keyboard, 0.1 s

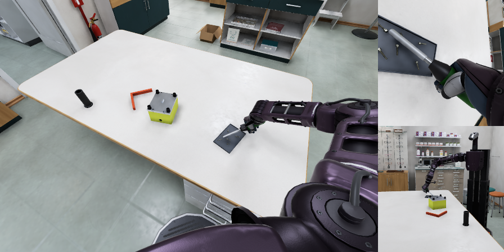R 298 621 418, 33 90 -27, -17 33 93, 0, tips 14 36 100, 18 40 104, 5 30 100, -10 38 102, -24 40 91. Base. Head -18 54. Camera 1418, 0 81 59, 100 0 0

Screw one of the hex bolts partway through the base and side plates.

> f3 little -1 0 0
